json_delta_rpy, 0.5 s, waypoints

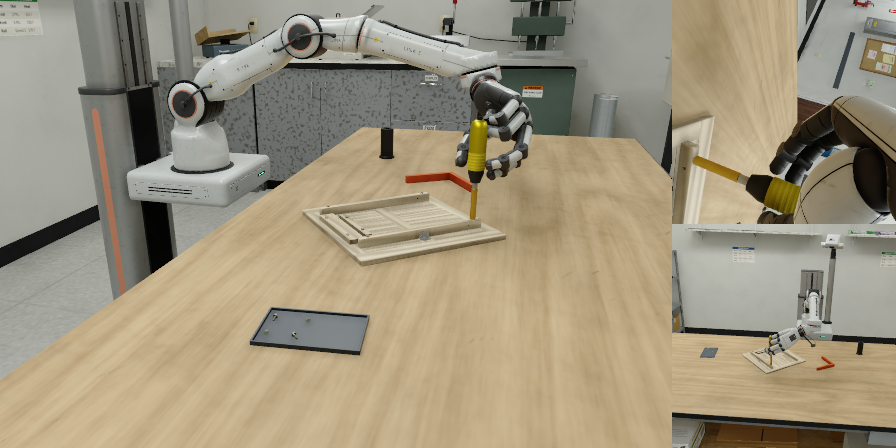R 809 -256 904, -39 -79 -48, 91 -41 -7, 42, tips 21 35 177, 34 98 178, 9 98 179, -14 57 94, -31 56 84. Base. Camera 857 -1341 1167, -28 90 -34, 96 29 -1

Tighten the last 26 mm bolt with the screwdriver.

{"arm": {"position": {"x": -1.5, "y": 3.1, "z": 5.6}, "rotation": {"roll": -1.7, "pitch": -3.2, "yaw": -0.1}, "thumb": {"thumb_x": 0.0, "thumb_y": -0.4, "thumb_z": -0.1}, "index": {"index_x": 0.0, "index_y": -0.2, "index_z": 0.0}, "middle": {"middle_x": 0.0, "middle_y": -0.1, "middle_z": 0.0}, "ring": {"ring_x": -0.1, "ring_y": 0.1, "ring_z": -0.7}, "little": {"little_x": 0.2, "little_y": 0.0, "little_z": 0.0}}, "base": {"forward": -0.1, "left": 0.1, "turn_left": 0.0}}
